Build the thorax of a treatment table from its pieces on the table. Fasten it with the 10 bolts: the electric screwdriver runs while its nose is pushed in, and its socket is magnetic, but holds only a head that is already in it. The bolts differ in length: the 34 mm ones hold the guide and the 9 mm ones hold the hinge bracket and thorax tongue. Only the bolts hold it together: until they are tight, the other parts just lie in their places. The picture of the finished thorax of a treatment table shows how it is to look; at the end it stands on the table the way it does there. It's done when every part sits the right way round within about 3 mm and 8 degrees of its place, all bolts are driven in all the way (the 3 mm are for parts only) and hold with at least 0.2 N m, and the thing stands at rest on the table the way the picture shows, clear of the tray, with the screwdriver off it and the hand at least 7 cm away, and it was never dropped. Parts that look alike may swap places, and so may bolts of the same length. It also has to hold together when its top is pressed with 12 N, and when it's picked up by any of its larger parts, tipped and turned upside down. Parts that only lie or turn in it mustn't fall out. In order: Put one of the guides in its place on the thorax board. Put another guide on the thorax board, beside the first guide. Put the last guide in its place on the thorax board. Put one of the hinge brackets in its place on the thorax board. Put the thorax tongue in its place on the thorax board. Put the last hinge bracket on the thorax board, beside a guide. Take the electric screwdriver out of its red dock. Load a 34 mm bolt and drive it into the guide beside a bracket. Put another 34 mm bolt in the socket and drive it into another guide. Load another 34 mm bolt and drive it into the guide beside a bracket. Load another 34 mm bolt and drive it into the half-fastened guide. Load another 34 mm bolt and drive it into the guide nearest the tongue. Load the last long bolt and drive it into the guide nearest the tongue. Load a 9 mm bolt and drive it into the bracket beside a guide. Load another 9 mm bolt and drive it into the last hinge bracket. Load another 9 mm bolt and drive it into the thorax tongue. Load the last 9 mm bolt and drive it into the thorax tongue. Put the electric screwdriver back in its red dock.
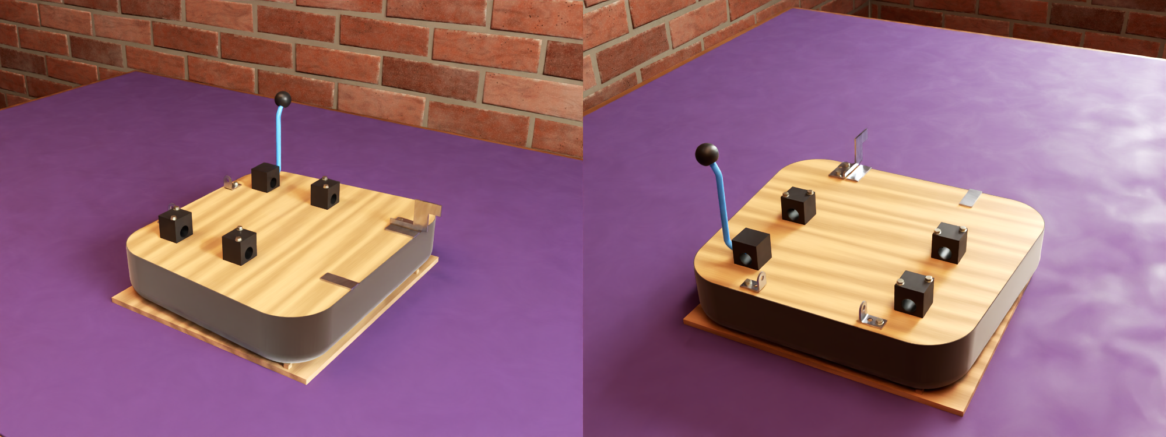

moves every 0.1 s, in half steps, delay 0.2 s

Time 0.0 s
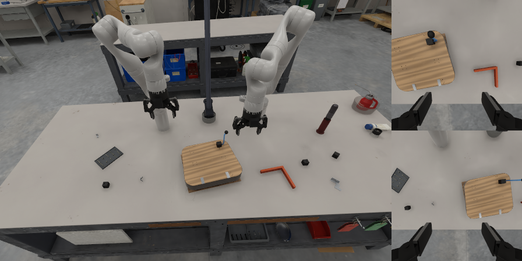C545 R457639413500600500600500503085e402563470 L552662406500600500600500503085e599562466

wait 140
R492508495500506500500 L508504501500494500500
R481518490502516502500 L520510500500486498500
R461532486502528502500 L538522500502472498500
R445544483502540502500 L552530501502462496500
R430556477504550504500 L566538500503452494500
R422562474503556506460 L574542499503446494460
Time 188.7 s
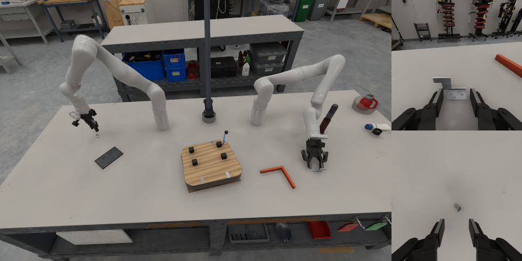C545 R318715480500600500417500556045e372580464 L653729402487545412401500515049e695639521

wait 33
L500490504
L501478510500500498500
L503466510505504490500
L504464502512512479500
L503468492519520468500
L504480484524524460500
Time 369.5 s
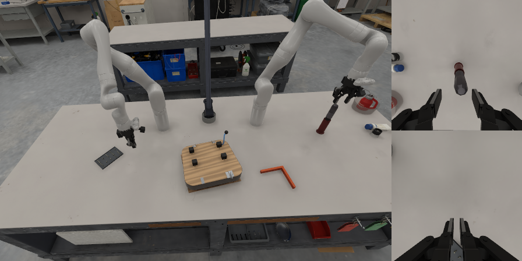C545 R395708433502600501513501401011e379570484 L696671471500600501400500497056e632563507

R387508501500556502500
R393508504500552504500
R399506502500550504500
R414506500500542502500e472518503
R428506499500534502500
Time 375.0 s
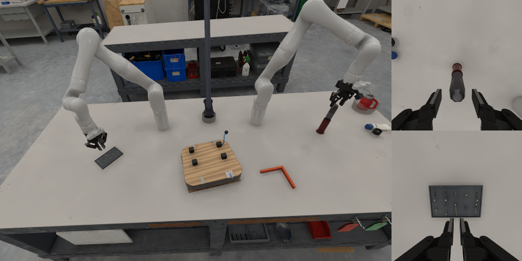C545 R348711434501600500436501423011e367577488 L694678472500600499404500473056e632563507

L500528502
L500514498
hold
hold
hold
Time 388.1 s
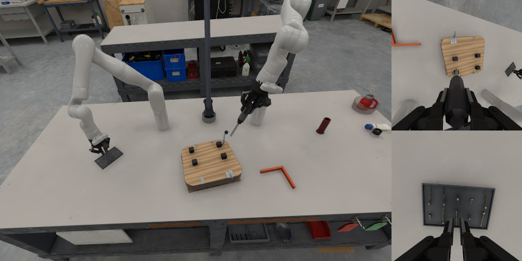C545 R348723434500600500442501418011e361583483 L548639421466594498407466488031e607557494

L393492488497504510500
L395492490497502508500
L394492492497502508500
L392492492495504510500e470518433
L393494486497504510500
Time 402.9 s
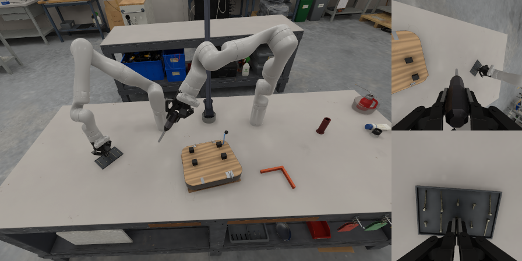C545 R349728434501600500442501418002e359585480 L466640413449586498414448497031e580574445

R521458494501496494500
R541452488499490486500
R566456482500486478500e493502529
R584462480499482472500
R597466475499480468500
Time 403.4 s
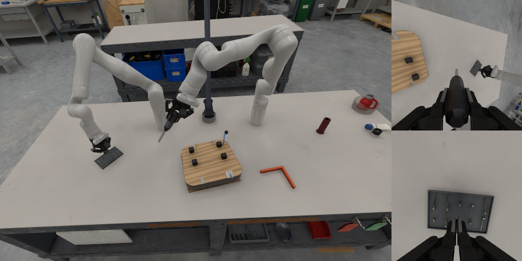C545 R353719432505600500445503416002e362582485 L466640413449586498414448497031e580574445

R599464471497480466500
R599462470495480465500
R597462469495480465500
R597464471493480465500
R597466471491480465500
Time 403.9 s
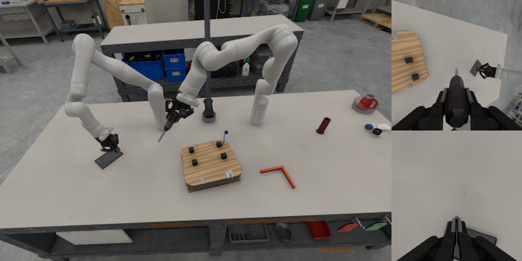C545 R377709426530595501463513408002e357585488 L466640413449586498414448497031e580574445

R599466473491482465500
R601466472491482465500
R601464470489484467500
R601462472487484467500e462554476
R599462473487484467500
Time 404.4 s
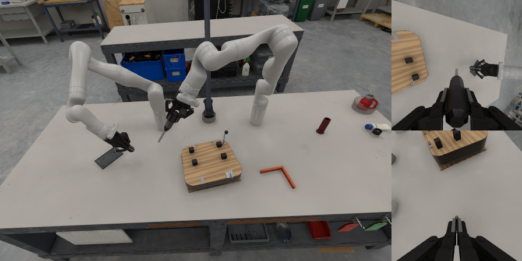C545 R403699418557582502483514402002e349594485 L466640413448586498414448497031e580574445

R597464477487486467500
R586464480487488469500
R574464487487490473500
R557464490492494481500
R541466494495498489500
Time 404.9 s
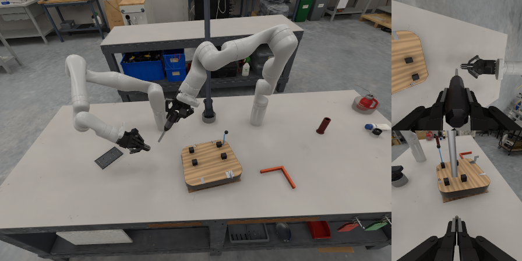C545 R428690412577563503500505400002e341608477 L466640413448586498414448497031e580574445

R524472496
R514480499
hold
hold
R500500500
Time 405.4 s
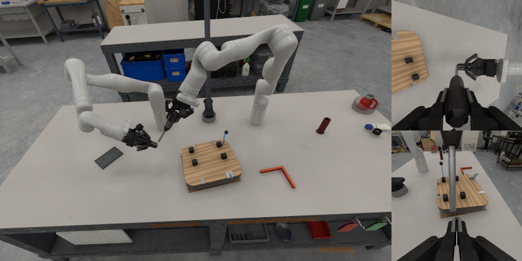C545 R438682410583556502503500400002e341609475 L466640413449586498414448497031e580574445

hold
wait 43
R502498502
R503496506
R503494508
R501492508
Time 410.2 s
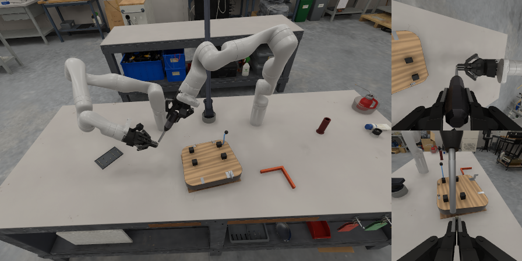C545 R438681410583556502503500400002e341609475 L466640413448586498414448497031e580574445

hold
R500496502
hold
hold
hold
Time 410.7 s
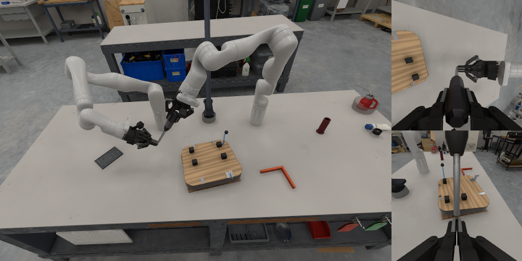C545 R439680412583556502503500400002e341608477 L466640413448586498414448497031e580574445

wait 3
R502500500
R504498500
R506496501
R506494501
R508490501
R510488501
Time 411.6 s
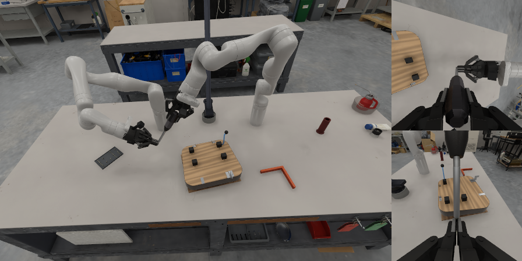C545 R439679412583556502503500400002e341608477 L466640413448586498414448497031e580574445

R510484501
R510484501
R508490501
R504498502
R502504502
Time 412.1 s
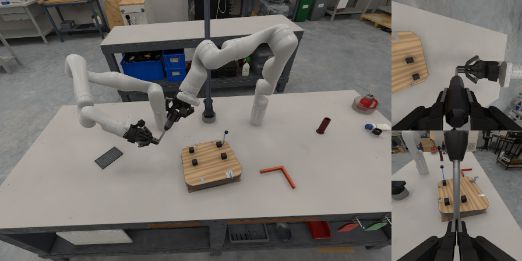C545 R441677412582557502502500400002e343605477 L466639412449586498414449497031e580573445

R500506502
R500504502
hold
hold
hold
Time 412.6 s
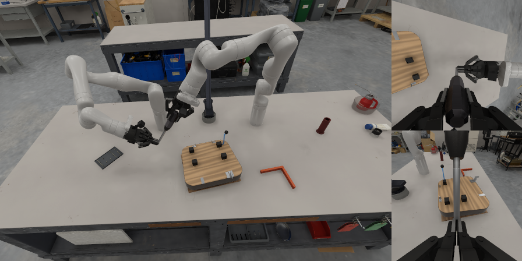C545 R440679412583556502502500400002e342607477 L466639413449586498414449497031e580574445

hold
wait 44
R502500500500500500514
R502500500500500500506
hold
hold
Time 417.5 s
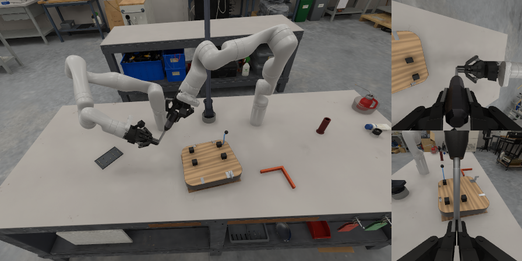C545 R440679412583556502502500400006e342607477 L466640412449586498414449497031e580574445

R498500500
R486498501
R468496499
R444498499502502502500
R427506503505502509500 L502498502
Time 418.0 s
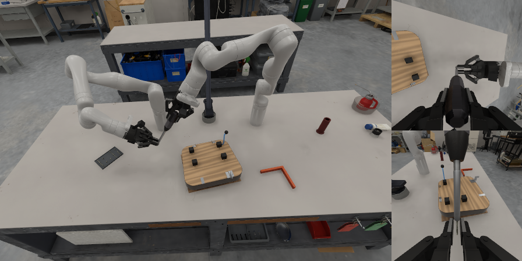C545 R440678412583556502503500400012e342607477 L466640413448586498414448497031e580574445

R411520505510506517500 L507500507499500492500
R403534507514510525500 L515504512500500484500
R399544508517516530500 L524512520501500470500e448500517
R402546513517516532503 L536520526500500460500e427502529
R408544515515516532500 L543522532500500454500e414504534
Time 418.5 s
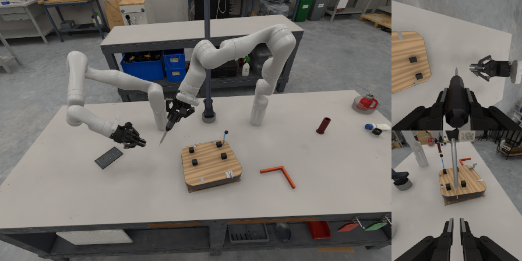C545 R419682413576565502497506400012e343603484 L467641414454589498412453498031e577573446

R410542513513516531500 L547522533501500452500e412510536
R408546511511518531497 L539526530500500458500
R405550511511518531500 L530534525499500468500e442514520
R402550513511518531500 L519536514500500480500
R402544515511520533500 L509530507
